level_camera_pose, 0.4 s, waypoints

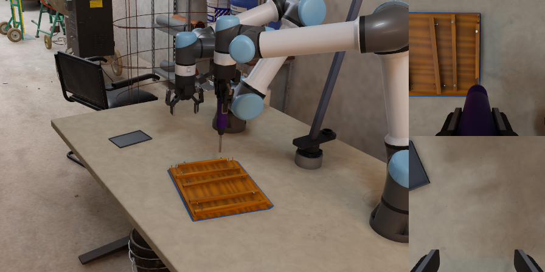R -52 638 1575, 0 100 0, 95 0 32, 83. L 84 548 1423, 0 100 0, -32 0 95, 36. Camera 1547, 2 43 90, 100 -4 0
R487659644500600500595500532083 L521637606500600500468500595036

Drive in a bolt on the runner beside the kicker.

L521637606500600500468500595026
